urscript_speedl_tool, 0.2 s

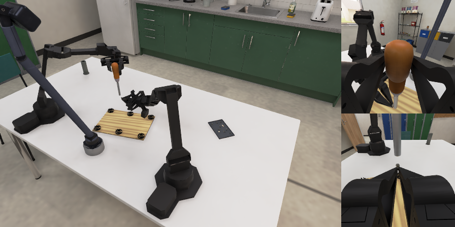R -270 733 1069, -87 25 42, 42 -3 91, 2. L -288 545 1067, 20 12 -97, -98 2 -20, 37. Camera 1633, 0 62 79, 100 0 0

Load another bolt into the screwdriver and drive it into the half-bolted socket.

speedl(in_tool([0.017, 0.004, 0.042, -0.03, 0.04, 0.01]), a=5) # right
rq_move(255) # right
speedl(in_tool([-0.004, -0.002, 0.000, 0.01, 0.00, -0.01]), a=5) # left
rq_move(130) # left
